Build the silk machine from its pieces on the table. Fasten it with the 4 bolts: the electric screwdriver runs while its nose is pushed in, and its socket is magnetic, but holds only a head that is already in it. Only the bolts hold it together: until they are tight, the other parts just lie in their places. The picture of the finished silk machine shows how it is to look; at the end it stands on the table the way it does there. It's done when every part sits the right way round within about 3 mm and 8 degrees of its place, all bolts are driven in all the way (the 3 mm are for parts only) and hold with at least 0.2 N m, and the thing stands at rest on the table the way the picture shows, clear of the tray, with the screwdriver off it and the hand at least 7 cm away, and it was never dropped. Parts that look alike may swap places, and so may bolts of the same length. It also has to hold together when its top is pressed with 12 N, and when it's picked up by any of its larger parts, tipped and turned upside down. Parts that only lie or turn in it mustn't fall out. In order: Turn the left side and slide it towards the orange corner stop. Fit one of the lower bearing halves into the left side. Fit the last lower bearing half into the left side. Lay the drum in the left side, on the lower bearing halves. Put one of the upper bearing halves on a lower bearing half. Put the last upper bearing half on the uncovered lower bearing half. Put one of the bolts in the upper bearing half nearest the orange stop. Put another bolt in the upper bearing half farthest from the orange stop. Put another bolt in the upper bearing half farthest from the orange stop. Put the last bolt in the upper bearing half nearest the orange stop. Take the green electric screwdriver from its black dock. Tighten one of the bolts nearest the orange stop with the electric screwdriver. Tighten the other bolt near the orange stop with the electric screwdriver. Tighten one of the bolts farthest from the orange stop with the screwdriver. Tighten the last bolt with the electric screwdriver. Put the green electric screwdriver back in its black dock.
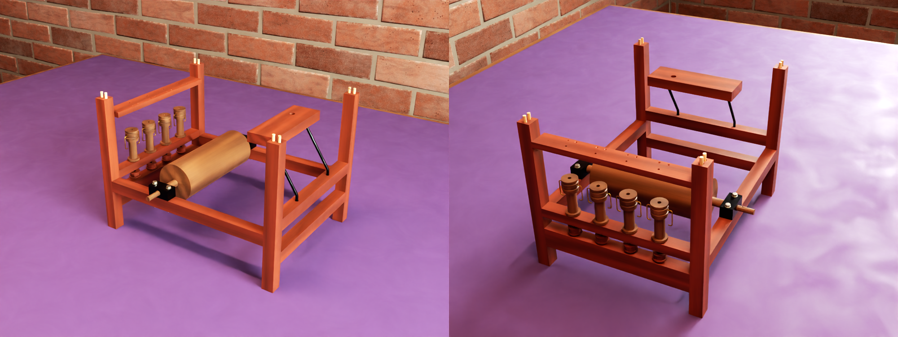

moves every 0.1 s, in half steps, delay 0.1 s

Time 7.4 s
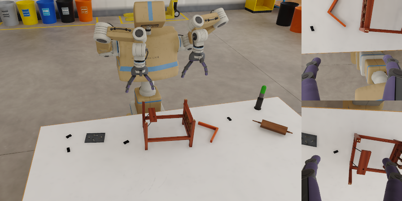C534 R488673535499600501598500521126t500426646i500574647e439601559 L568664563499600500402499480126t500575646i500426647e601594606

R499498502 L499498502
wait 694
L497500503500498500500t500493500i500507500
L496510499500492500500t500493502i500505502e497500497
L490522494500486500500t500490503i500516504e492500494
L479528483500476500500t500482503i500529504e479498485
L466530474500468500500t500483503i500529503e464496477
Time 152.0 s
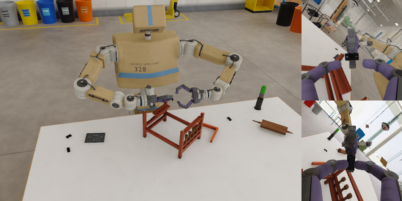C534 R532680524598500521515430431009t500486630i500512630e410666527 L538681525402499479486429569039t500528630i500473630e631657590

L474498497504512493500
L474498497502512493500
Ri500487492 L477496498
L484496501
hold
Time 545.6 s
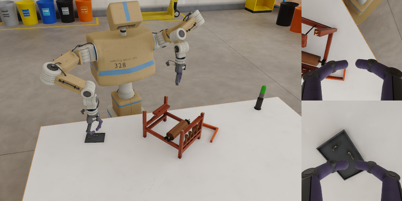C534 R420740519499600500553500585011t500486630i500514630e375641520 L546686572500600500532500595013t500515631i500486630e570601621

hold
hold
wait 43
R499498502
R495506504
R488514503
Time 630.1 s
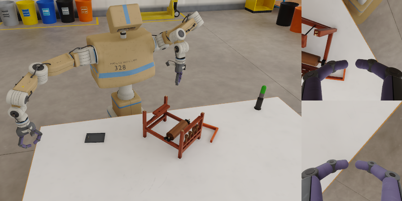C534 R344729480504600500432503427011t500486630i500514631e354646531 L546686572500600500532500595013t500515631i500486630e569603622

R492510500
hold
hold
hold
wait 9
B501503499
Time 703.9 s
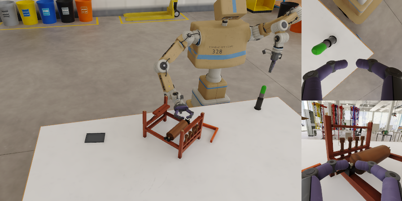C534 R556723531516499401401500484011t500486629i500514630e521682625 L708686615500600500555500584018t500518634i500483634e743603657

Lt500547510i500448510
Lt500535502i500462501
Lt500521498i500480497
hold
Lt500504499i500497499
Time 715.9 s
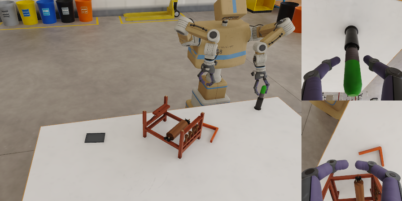C534 R588686570500600501566500425011t500486629i500514630e552607611 L693716593515592463593500537046t500532646i500469646e720616636

L502510499t500482495i500525492
L502504501t500504502i500493502
Lt500508503i500489504
Lt500509503i500487504
Lt500502501i500496502
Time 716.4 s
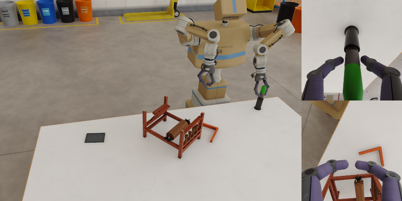C534 R588686570500600501566500425011t500486629i500514630e552607611 L693718593515591462593500537038t500528646i500473646e720618635

L501498502t500494499i500507499
Lt500489497i500516496
Lt500485495i500521493
Lt500498500i500501500
Lt500499500i500501500
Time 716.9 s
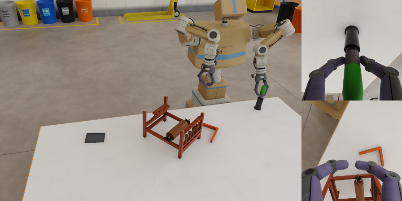C534 R588686570500600501566501425011t500486629i500514630e552607611 L693718592515591462593500537025t500522645i500480645e720618635

Lt500495499i500507498
Lt500491497i500513496
Lt500490497i500514495
Lt500484494i500523490
Lt500478491i500531485
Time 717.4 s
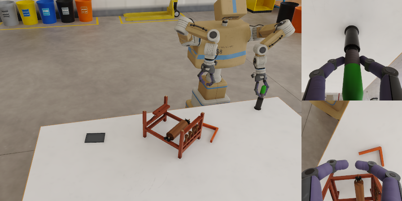C534 R588686570500600501566501425011t500486629i500514630e552607611 L693718592515591462593500537025t500522645i500481645e720618635

hold
L501496502t500477490i500532484
L501484502i500531485
L501468502
L501446504
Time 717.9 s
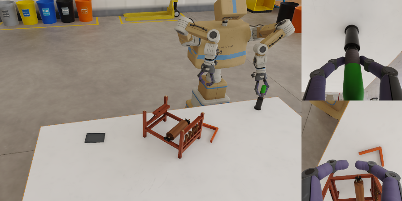C534 R588686570500600501566501425011t500486629i500514630e552607611 L693716592515591462593500537023t500521645i500482645e720618635

L501430504
L502424501e504454528
L502426501
L501438502
L499450502
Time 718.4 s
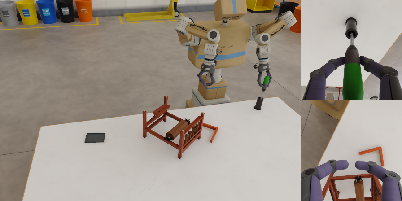C534 R588686571500600501566501425011t500486629i500514630e552607611 L693698592515591462593500537023t500521645i500481645e722606642

L501470504
L501488504
hold
hold
hold
hold
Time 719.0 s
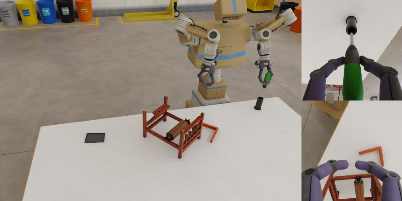C534 R588686570500600501566501425011t500486629i500514630e552607611 L693694592515591462593500537023t500521645i500481645e722603645

hold
hold
hold
hold
hold
hold
hold
hold
hold
hold
hold
hold
hold
hold
hold
hold
Lt500477490
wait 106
L501494502
R507488502499500496500 L499482502500502500500
R517476501495500489500 L498466501502508499500
R540472501492498479500 L500454485502518499500
R561476502489498474500t500497501i500503501 L501450466504526499500
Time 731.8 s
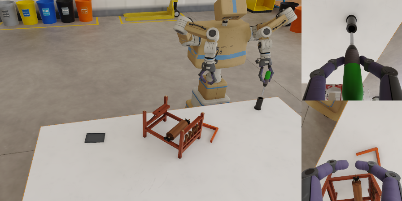C534 R591684570506600499566495425011t500486629i500514630e550606612 L693689592513592463594500533023t500521645i500481645e723602646

R574484498487498468500 L503450451504532501500
R580490498486500466500t500497500i500503500 L501456446502536501500e499498504
R580490498488502466500t500496500i500504500 L501460444502536499500
R579490501488504464500t500497500i500503500e477528492 L498460442500538500500
R577490499489506462500t500495500i500505500 L498464440500538500500
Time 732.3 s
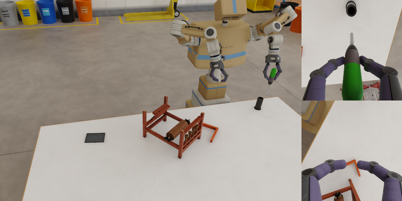C534 R612680569534593488560468427020t500481630i500518631e544611611 L692678577502593464600499502023t500521645i500481645e723600648

R577492499492508463500t500498500i500503500 L498468440498536501500
R576496497494510462500t500494500i500506500 L497474437498536501500
R575498500496512464500t500498500i500502500 L497482438496534501500
R568498499498514465500t500494500i500506500e499538484 L498500457496526501500
R568498499500516465500t500498500i500502500 L502516479496516501500
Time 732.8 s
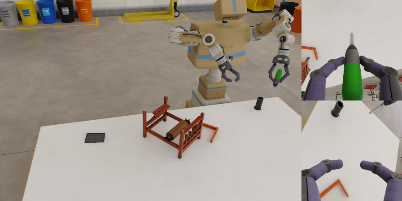C534 R632679568561577478539448424031t500476630i500523631e540620608 L691672560489593465595500469023t500521645i500481645e716604642

R566502498502516464500t500493501i500507500 L503514495
R566504498505514465500 L503504503498502501500
R562502499507514467500t500496500
R560504500509516466500e518546482
R560506500509514466500
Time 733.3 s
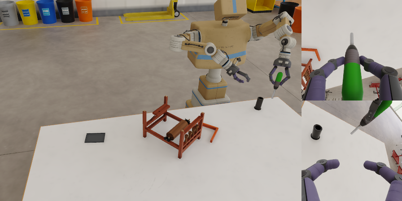C534 R650680567578557472511444418045t500469631i500530631e543631603 L691675558487592464593500464023t500521645i500481645e716607640

R562506499511514466500
R558504498513512465500
R554508499514512467500
R551512498514510467500
R548516501512508470500e531562493
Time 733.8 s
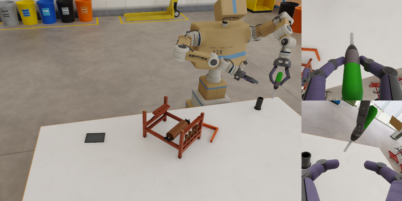C534 R666681566588535468485456411045t500469630i500531631e549645599 L691675558487592464593500464023t500521645i500481645e716608640

R532520503510506476500
R516526504506504486500
R505520505502502493500
hold
hold
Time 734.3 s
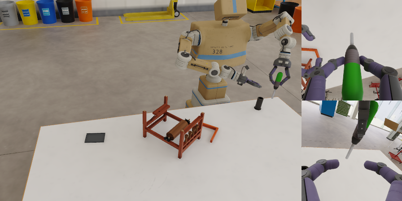C534 R672687566591524466476465409045t500469630i500531631e554657598 L691675558487592464593500464023t500521645i500481645e717607640

hold
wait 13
B501499495
B504498485
R498498501 B508497474
B511495463
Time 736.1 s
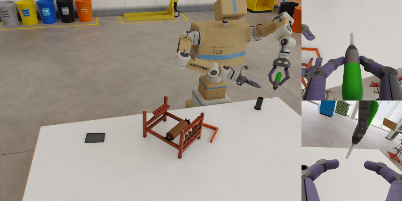C534 R669686565590524464474465410045t500469630i500531631e552658599 L689675557486592464593500463023t500521645i500481645e715607638

B514493453
B516492445
B519491437
B520490430
B522489425
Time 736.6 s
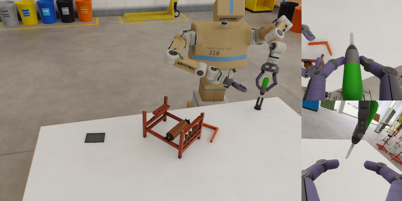C534 R643687552582524449458465416045t500469630i500531631e534658608 L661675541480592468584500446023t500521645i500481645e702607616

B523488422
B523488421
B522488422
B521489426
B520490430
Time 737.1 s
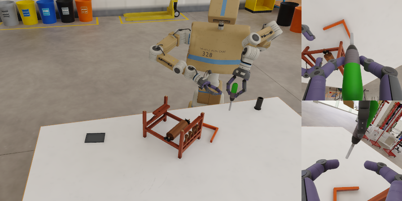C534 R598687542564524427436465432045t500469630i500531631e509658628 L611675527471593475565500424023t500521645i500481645e672607587

B519491436
B517492442
B514493451
B512494460
B509496471
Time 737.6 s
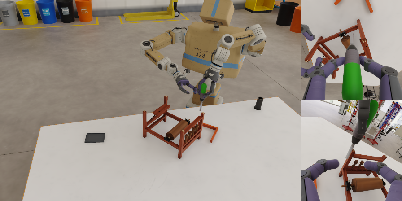C534 R562687545546524414422465448045t500469630i500531631e495658648 L571675526467593482546500411023t500521645i500481645e645607571

B505498483
hold
hold
hold
hold
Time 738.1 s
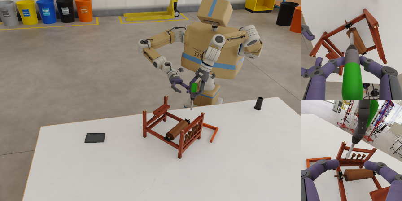C534 R553687547540524412419465453045t500469630i500531631e492658654 L561675528465592484541500409023t500521645i500481645e637607568

hold
hold
hold
hold
hold
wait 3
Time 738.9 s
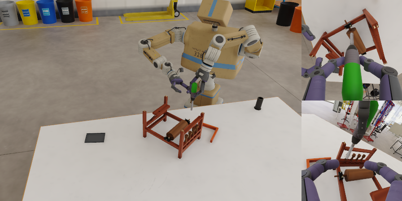C534 R553687547541524412419465453045t500469630i500531631e492658653 L561675528465592484541500409023t500521645i500481645e637607568

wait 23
Li500531486
hold
Li500531485
hold
Li500532484
hold
hold
hold
hold
hold
hold
hold
hold
hold
hold
hold
hold
hold
hold
hold
hold
hold
R502500499501502496500 L501508504
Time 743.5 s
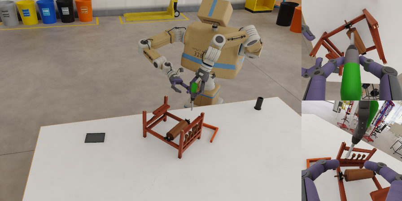C534 R553687547541524412419465453045t500469630i500531631e492658653 L561675528465592484541500409023t500520645i500481646e637607568

R501504498504504491500 L501524504
R503512495508506483500 L499544504e490534480
R505520495510506476500 L497558505500502500500
R506522492513508471500 L497558503
R506516490512510470500e513538494 L501542502
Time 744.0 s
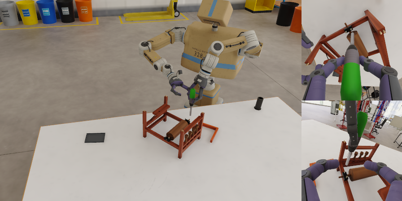C534 R553691545540524412413480455045t500469630i500531631e494661653 L560687528466593485540500408023t500520645i500481646e636613564

R509514479511508474500e521546488 L503524503
R517512466507506481500
R520510459504504491500e539532468
R522508459e541532468
R514506475
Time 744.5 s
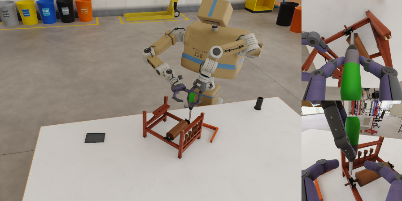C534 R557695536540524411409500459045t500469630i500531631e500671648 L560691528465593485540500408023t500520645i500481646e636616562

hold
R500496500
R501496502
hold
hold
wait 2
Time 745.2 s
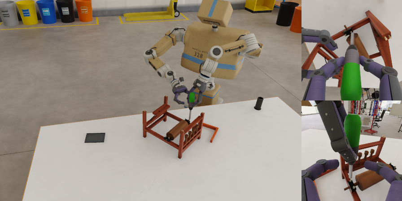C534 R558696534539524411409500459045t500469630i500531631e503673645 L560691528465593485540500408023t500520645i500481646e636616562

hold
hold
hold
hold
hold
hold
hold
Li500533483
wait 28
Lt500478491
hold
hold
hold
hold
hold
hold
hold
hold
hold
hold
hold
hold
hold
hold
hold
hold
hold
hold
R501500502 L503500503502500499500
R501506502e508514500 L502504501504500501500
R501512502 L501506502505500503500
R501514502 L502506501504500501500
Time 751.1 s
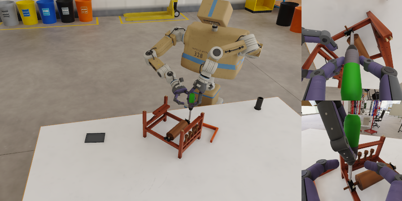C534 R557697534539524411409500459045t500469630i500531631e504674646 L560693528465593487540502408023t500520645i500481646e636617562

R500510500499500498500e510516499 L503504503
hold
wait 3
L502496501
hold
hold
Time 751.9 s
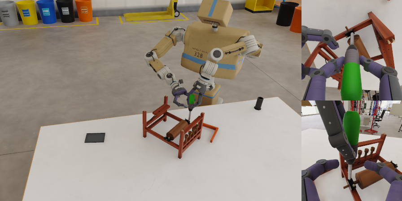C534 R557699534540523411409500459045t500469630i500531631e505677646 L560694528465593488540503408023t500520645i500481646e636618561

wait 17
Lt500479491
hold
L501500504498500501500
hold
hold
hold
hold
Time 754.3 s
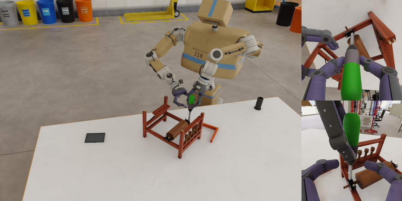C534 R557699534540523411409500459045t500469630i500531631e505677646 L560694528465593487540503408023t500520645i500481646e636618561

L501496502i500533482
hold
hold
L503500503i500533483
hold
